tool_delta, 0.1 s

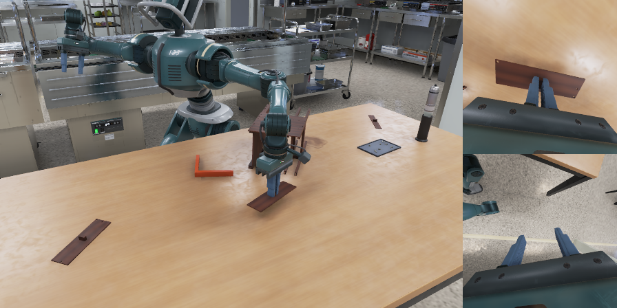R -650 349 1454, -10 95 -29, -60 -29 -74, 59. L 120 561 871, 0 100 1, -68 1 -73, 7. Base. Camera 621, 0 45 89, 100 0 0

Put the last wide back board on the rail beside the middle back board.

R500500500 L490501462500500527493 B500500500
